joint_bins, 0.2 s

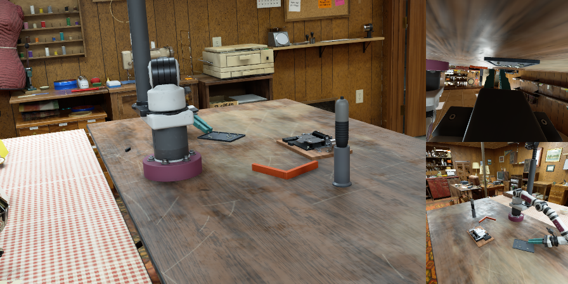R joints -77 91 32 -98 149 -95, 215 338 32, 39 -83 -41, 90 43 0, 10. Camera -315 -1402 450, 29 92 -25, 95 -32 -7

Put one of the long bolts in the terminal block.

128 138 114 120 136 118 33
